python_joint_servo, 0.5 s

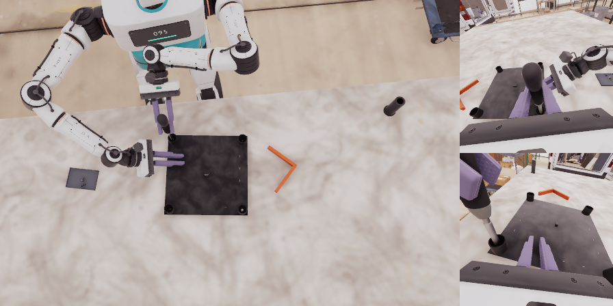R joints 98 40 -122 87 -15 36 -88, 527 -39 31, 8 82 -56, 100 -9 1, 17. L joints 108 4 -94 121 -128 98 -70, 451 -54 171, 82 -9 -56, -12 -99 -1, 29. Torso joints 213. Base. Camera 903 79 1375, -26 5 -96, 22 98 -1
right.servo_j([1.717, 0.692, -2.122, 1.524, -0.259, 0.630, -1.536])
right.gripper.move(0.017)
left.servo_j([1.881, 0.078, -1.642, 2.118, -2.241, 1.713, -1.227])
left.gripper.move(0.029)
torso.move(0.213)
base.move(0.000, 0.000, 0.000)

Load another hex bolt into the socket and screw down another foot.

right.servo_j([1.711, 0.683, -2.132, 1.518, -0.267, 0.628, -1.535])
left.servo_j([1.869, 0.078, -1.661, 2.125, -2.258, 1.709, -1.215])
left.gripper.move(0.000)
